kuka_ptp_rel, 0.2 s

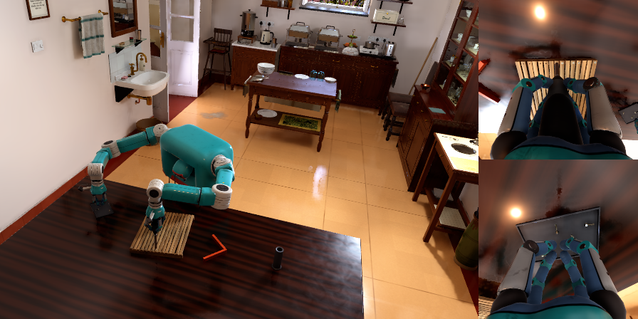R joints 68 41 -53 84 74 -98 -148, 534 -201 809, 0 1 -100, -94 -33 -1, 12, tips 0 -12 123, 13 0 123, 0 13 123, -13 0 123. L joints 85 66 -64 93 -83 95 39, 512 294 939, 3 -3 -100, 99 -12 3, 22, tips 0 19 122, 19 0 122, 0 -16 122, -15 0 122. Torso joints 340. Base. Camera 1261 1415 2069, -66 -57 -49, -69 72 8

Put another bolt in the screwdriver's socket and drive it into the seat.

R: GRIP(11.4)
L: PTP_REL {A1 -0.14, A2 0.00, A3 -0.03, A4 0.32, A5 -0.07, A6 -0.16, A7 0.27}
L: GRIP(6.8)
L: SET_thumb({thumb_x 0.0, thumb_y 0.0, thumb_z 1.0})
L: SET_index({index_x 0.0, index_y 0.0, index_z 1.0})
L: SET_middle({middle_x 0.0, middle_y 0.0, middle_z 1.0})
L: SET_ring({ring_x 0.0, ring_y 0.0, ring_z 1.0})
